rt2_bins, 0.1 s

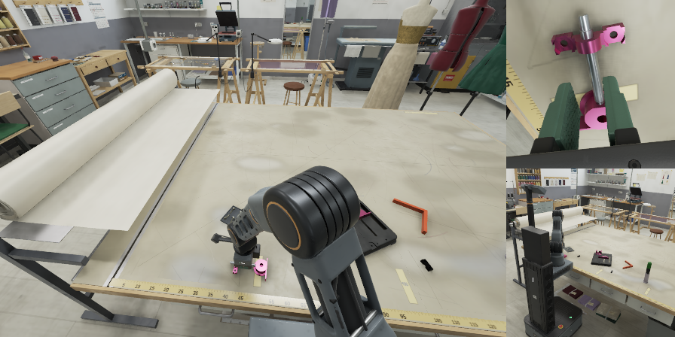R 347 228 813, 0 -2 -100, 100 -4 0, 25. Base. Camera 24 174 1502, 76 7 -64, 9 -100 0

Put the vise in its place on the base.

0 129 127 122 128 128 128 188 128 128 128
